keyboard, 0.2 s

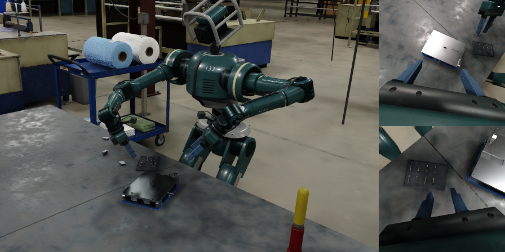R -228 733 1633, 49 87 7, 30 -9 -95, 41. L 33 608 1389, -66 74 10, 15 0 99, 90. Base. Camera 816, 1 34 94, 100 -3 0

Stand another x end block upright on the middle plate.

R> a32 f17 w24 i1 q7 j4
